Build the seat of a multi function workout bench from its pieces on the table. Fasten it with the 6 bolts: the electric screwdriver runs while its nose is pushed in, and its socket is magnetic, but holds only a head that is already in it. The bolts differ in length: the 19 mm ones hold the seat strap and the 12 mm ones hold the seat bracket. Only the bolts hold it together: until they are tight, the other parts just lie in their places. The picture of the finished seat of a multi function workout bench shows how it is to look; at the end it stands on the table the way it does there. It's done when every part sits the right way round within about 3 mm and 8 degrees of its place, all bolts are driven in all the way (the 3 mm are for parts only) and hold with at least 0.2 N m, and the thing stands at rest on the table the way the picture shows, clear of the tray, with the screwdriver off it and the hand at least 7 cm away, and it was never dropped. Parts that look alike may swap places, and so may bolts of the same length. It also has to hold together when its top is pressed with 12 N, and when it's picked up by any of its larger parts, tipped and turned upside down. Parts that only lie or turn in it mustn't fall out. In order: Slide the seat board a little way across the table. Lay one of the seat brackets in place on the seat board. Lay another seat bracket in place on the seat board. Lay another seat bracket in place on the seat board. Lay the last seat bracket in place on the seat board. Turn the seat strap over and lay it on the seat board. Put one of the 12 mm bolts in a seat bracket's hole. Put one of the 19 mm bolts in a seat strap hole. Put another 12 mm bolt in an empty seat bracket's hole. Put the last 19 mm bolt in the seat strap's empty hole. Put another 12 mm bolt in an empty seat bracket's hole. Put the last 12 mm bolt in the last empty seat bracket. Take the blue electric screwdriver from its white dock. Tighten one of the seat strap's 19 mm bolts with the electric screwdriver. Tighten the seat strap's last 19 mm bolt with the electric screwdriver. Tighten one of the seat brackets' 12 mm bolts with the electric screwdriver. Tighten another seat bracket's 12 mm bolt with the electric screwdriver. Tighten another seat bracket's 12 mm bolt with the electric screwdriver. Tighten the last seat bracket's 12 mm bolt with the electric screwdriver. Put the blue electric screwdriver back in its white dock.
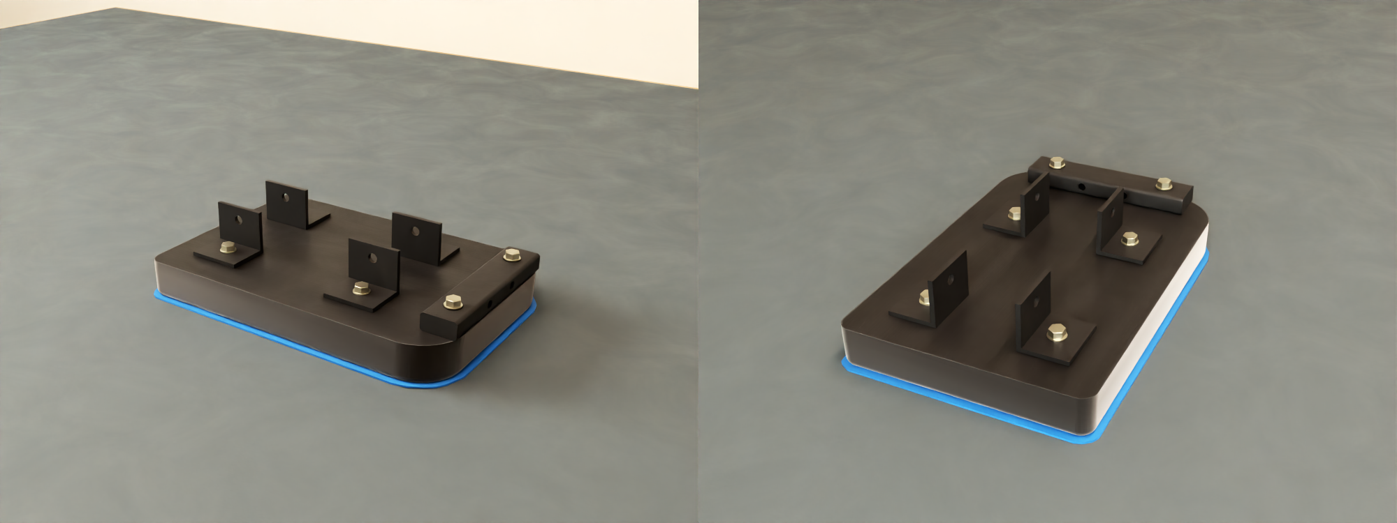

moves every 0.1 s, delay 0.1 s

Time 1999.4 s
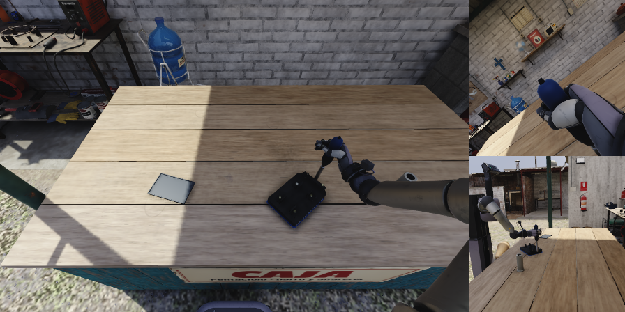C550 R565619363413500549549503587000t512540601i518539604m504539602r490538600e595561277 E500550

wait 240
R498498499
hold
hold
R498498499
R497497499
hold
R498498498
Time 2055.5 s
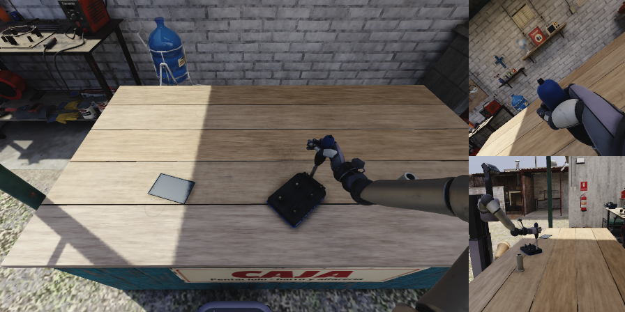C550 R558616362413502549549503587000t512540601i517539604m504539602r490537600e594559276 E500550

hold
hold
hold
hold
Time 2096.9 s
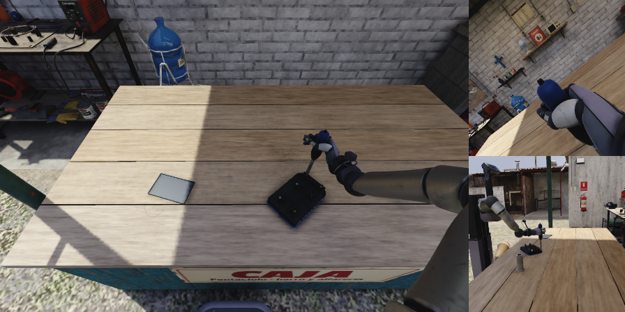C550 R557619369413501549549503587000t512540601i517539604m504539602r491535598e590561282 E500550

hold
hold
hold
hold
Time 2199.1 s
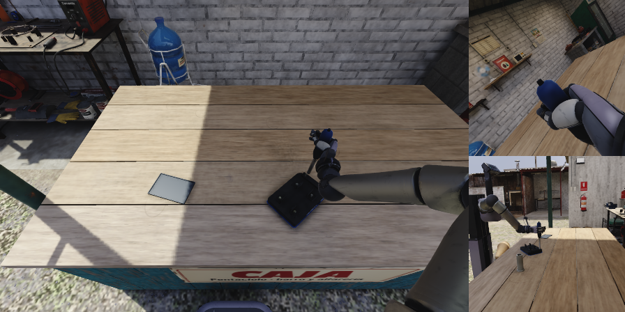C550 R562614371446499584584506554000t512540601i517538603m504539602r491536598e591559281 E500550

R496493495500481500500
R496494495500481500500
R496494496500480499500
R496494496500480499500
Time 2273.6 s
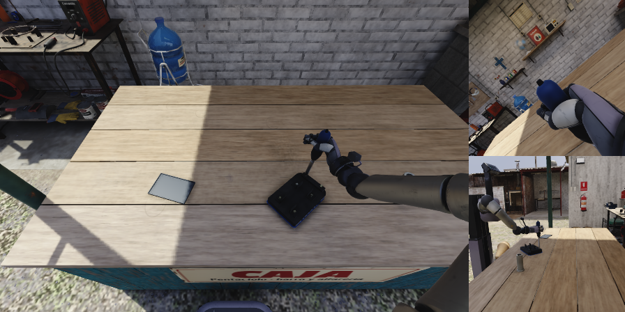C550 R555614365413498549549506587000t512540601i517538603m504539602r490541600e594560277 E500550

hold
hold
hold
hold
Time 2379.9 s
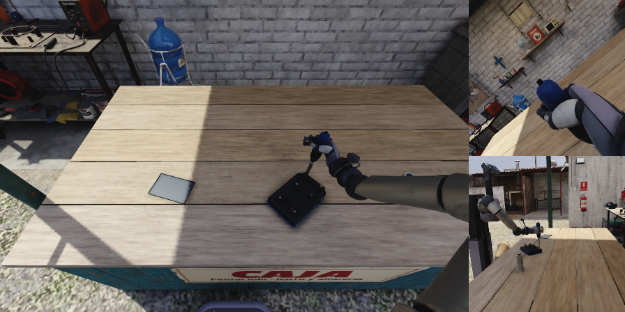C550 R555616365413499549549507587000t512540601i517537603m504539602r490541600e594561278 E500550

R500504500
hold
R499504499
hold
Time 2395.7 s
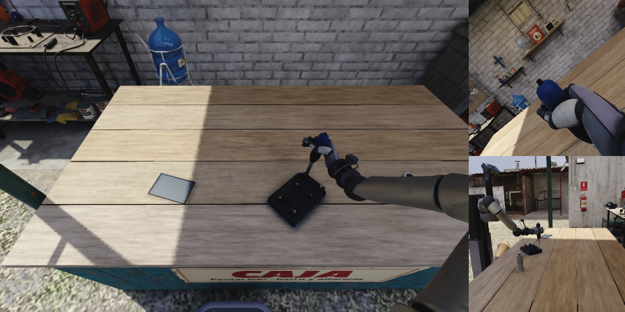C550 R555617366413499549549507587000t512540601i517538603m504539602r490541600e594561279 E500550

hold
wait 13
R500499500
R500493500
R501486500
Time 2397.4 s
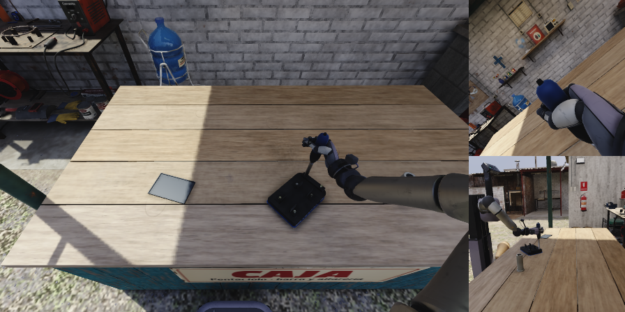C550 R555617366413499549549507587000t512540601i517538603m504539602r490541600e594561279 E500550

R501480500
R506477493i498477485
R514484480
R520492473
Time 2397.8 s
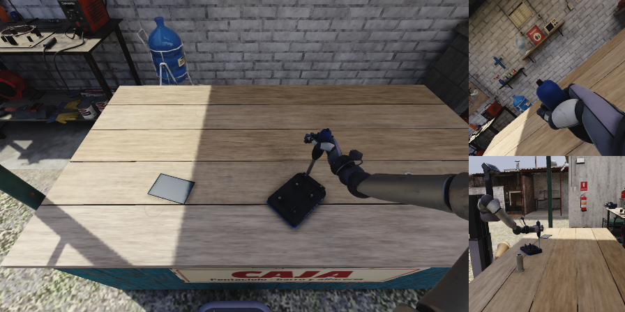C550 R556612364413499549549507587000t512540601i517538603m504539602r490541600e596558273 E500550

R520498473
R516500478
R512500483
R508499488
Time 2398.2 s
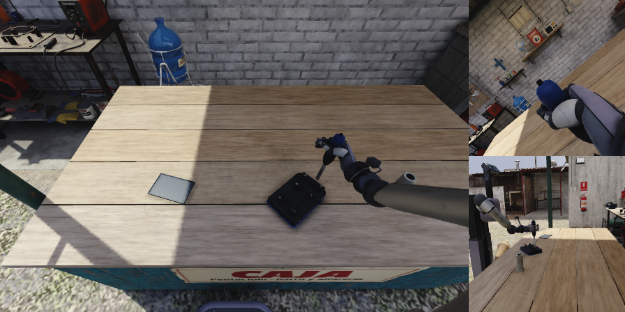C550 R563611357413499549549507587000t512540601i517538603m504539602r490541600e600558265 E500550

R506499491
R504499493
R503499495
R501498496
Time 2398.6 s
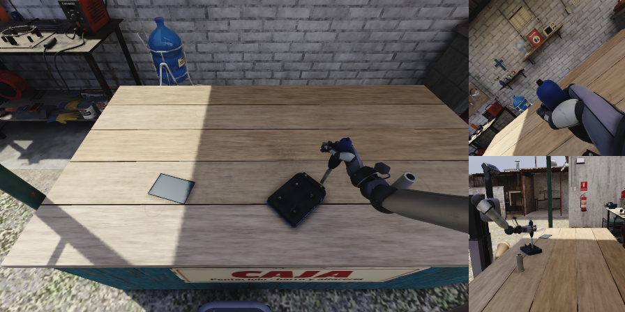C550 R565611354413499549549507587000t512540601i517538603m504539602r490541600e601558263 E500550

hold
hold
hold
R499499500
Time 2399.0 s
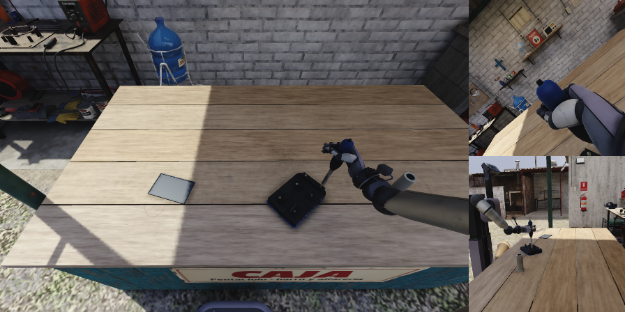C550 R566611353413498549549507587000t512540601i517538603m504539602r490541600e602558262 E500550

hold
hold
hold
hold
hold
hold
hold
hold
hold
hold
hold
hold
hold
hold
hold
hold
hold
hold
hold
hold
hold
hold
hold
hold
hold
hold
hold
hold
hold
hold
hold
hold
hold
hold
Rt512522487
hold
hold
hold
hold
hold
hold
hold
hold
hold
hold
hold
hold
hold
hold
hold
hold
hold
hold
hold
hold
hold
hold
hold
hold
hold
hold
hold
hold
hold
hold
hold
hold
hold
hold
hold
hold
hold
hold
hold
hold
hold
hold
hold
hold
hold
hold
hold
hold
hold
hold
hold
hold
Rt512522488
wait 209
R499499499
R498501498
R498503497
R497504498499500500500
R498504499
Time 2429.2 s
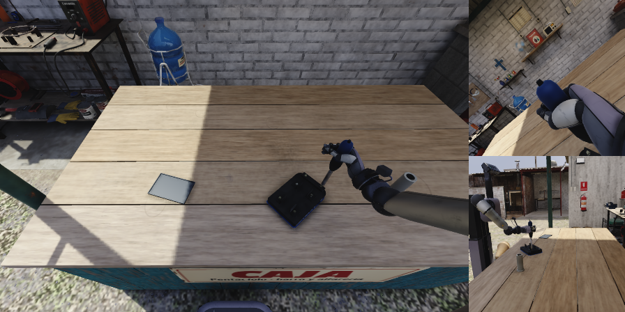C550 R566612352413498549549507587000t512540601i517538603m504539602r490541600e602558263 E500550

R498504499
R498504499
R498503499
R498502500
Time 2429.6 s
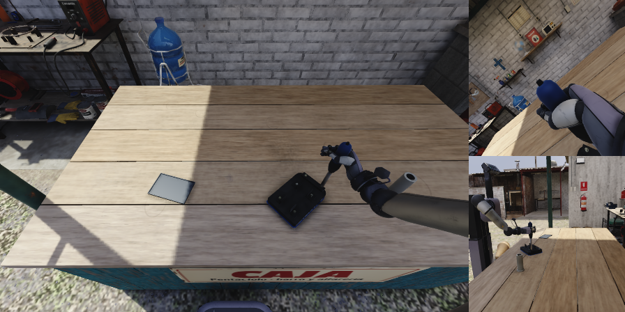C550 R566614352413498549549508587000t512540601i517538603m504539602r490541600e602559263 E500550

R499501500
R499502500
R500503500
R500503500500500500500
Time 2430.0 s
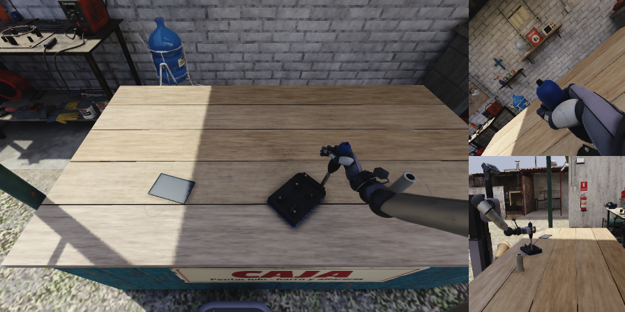C550 R566614353413499549549507587000t512540601i517538603m504539602r490541600e602559264 E500550

R500503499
R499503499
R499504498
hold
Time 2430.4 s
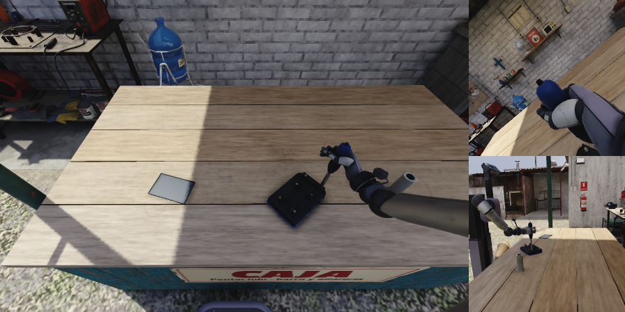C550 R566615353413499549549507587000t512540601i517538603m504539602r490541600e602559264 E500550

hold
Rr500499500
R500503500
hold
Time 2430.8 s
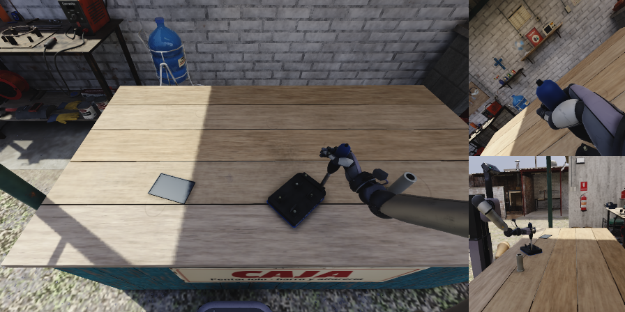C550 R566615353413499549549507587000t512540601i517538603m504539602r490540600e602560264 E500550

R499502500r500499500
R499503500
Rr501498500
Rr501498499
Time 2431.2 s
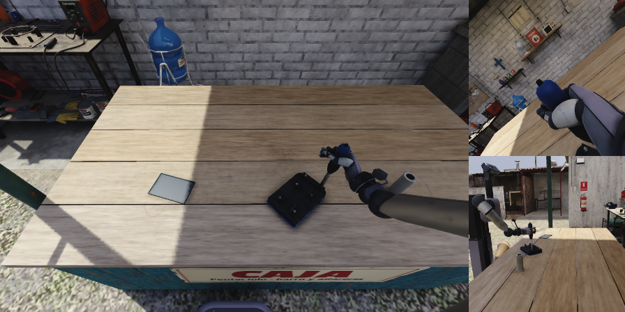C550 R566615353413499549549507587000t512540601i517538603m504539602r490540600e602560265 E500550

R499502500
Rt511522487
R499503500
hold
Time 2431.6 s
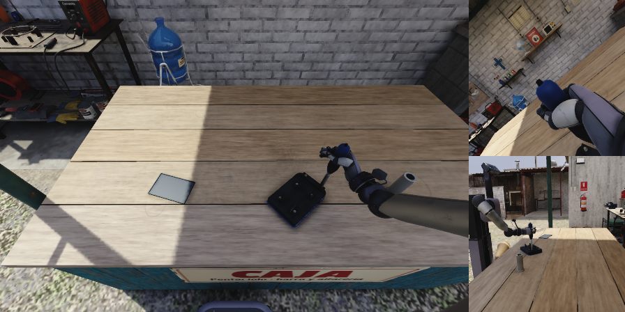C550 R566615353413499549549507587000t512540601i517538603m504539602r491538599e601560265 E500550

Rt511522488
R500503499
hold
R500503499
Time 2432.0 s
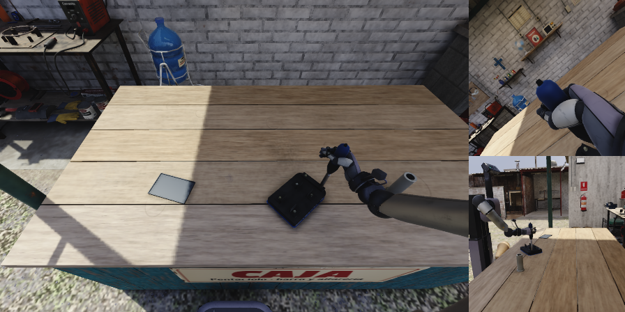C550 R566616353413499549548507587000t512540601i517538603m504539602r491538599e601560265 E500550

hold
R500503500
Rr500499499
R500504499
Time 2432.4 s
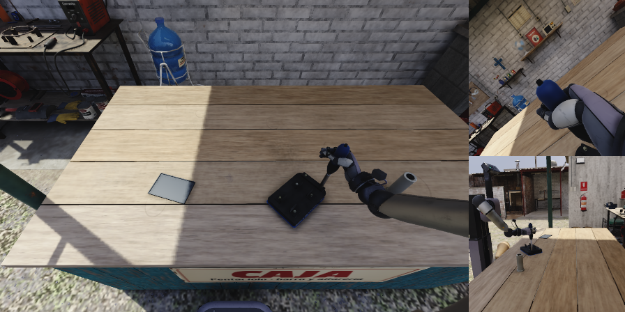C550 R566616353413499549548507587000t512540601i517538603m504539602r491538599e601560265 E500550

hold
R500504498
R500504499
R500504499
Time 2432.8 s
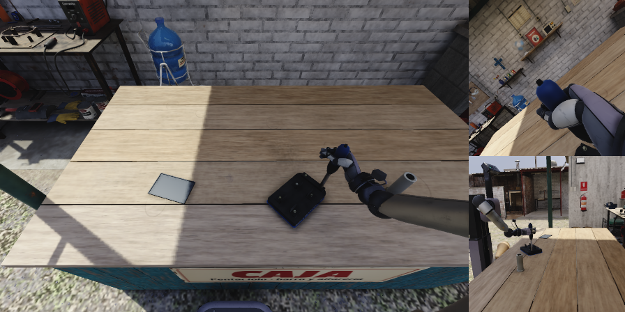C550 R566616353413499549548507587000t512540601i517538603m504539602r491537598e601560266 E500550

hold
hold
R499504500
hold
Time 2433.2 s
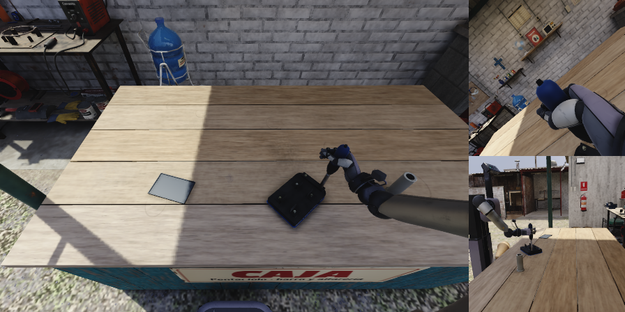C550 R566617353413499549548507587000t512540601i517538603m504539602r491537598e601561266 E500550

R500504500
hold
hold
R500504499
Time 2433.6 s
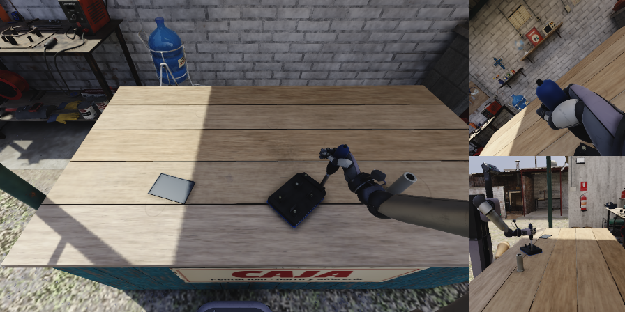C550 R566617353413499549548507587000t512540601i517538603m504539602r491537598e601561266 E500550

Rr500499499
hold
Rt511522487
R500504500
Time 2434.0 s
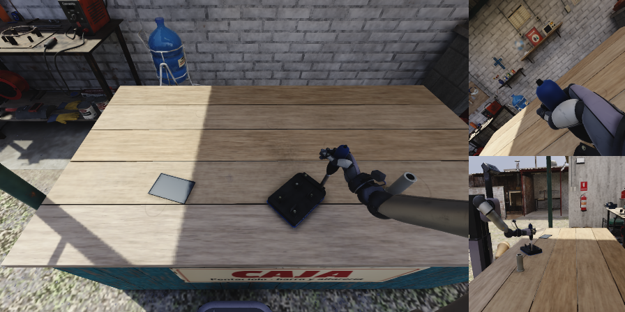C550 R566617353413499549548507587000t512540601i517538603m504539602r491537597e601561266 E500550

hold
hold
hold
hold
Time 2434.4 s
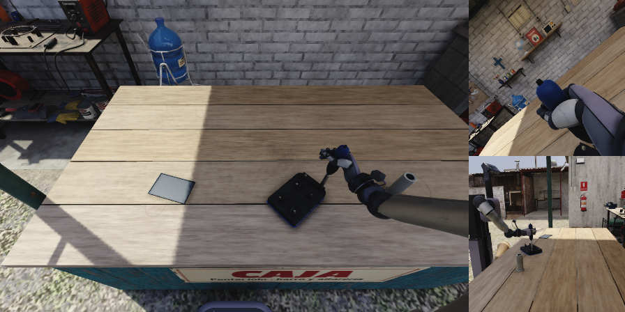C550 R566617353413499549548507587000t512540601i517538603m504539602r491537597e601561266 E500550

R499503499
hold
hold
hold
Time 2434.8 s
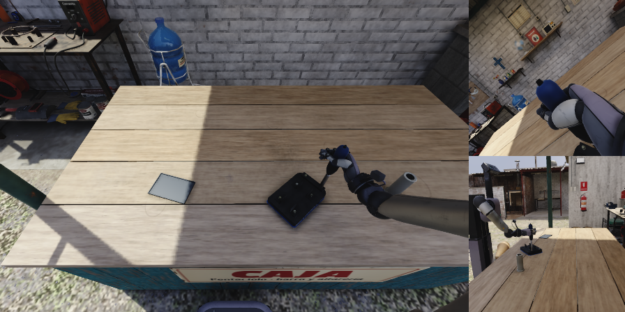C550 R566617353413499549548507587000t512540601i517538603m504539602r491537597e601561266 E500550

hold
hold
hold
hold
hold
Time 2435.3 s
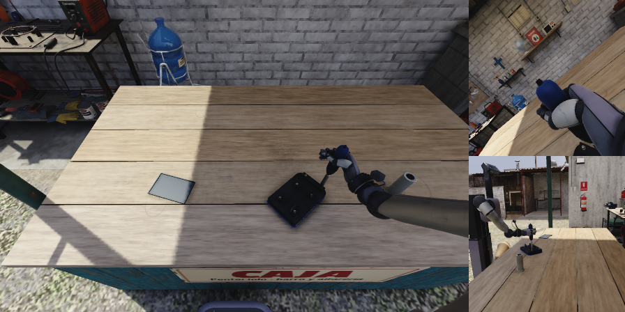C550 R566617353413499549548507587000t512540601i517538603m504539602r491537597e601561266 E500550

hold
hold
hold
hold
hold
Ri498477485
hold
Rt512522487
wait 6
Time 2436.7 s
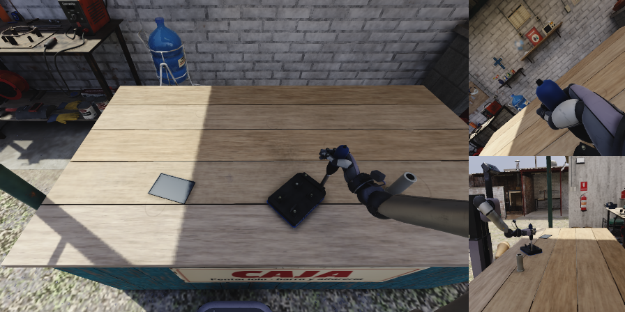C550 R566617353413499549549507587000t512540601i517538603m504539602r491537597e601561266 E500550

hold
hold
hold
hold
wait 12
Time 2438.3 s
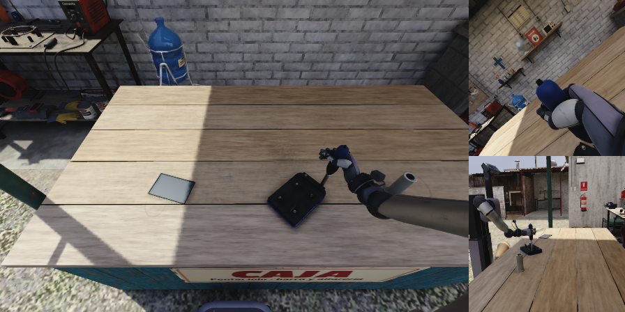C550 R566617353413499549549507587000t512540601i517538603m504539602r491537597e601561266 E500550

hold
hold
hold
hold
hold
hold
hold
hold
hold
hold
hold
Rr500501500
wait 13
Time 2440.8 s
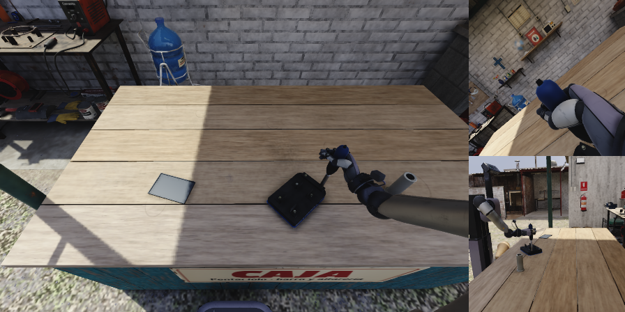C550 R566617353413499549549507587000t512540601i517538603m504539602r491538597e601561266 E500550

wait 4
Rr500501500
R500501499
R500496499t511522488i498476484r499504503e503502494
R500489499
R499482499
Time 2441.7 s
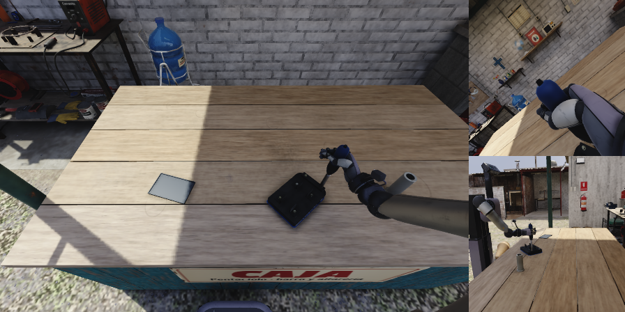C550 R566617353413499549549507587000t512540601i517538603m504539602r490540599e601561266 E500550

R495477501r500499500
R483479502
R472486504
R463494505
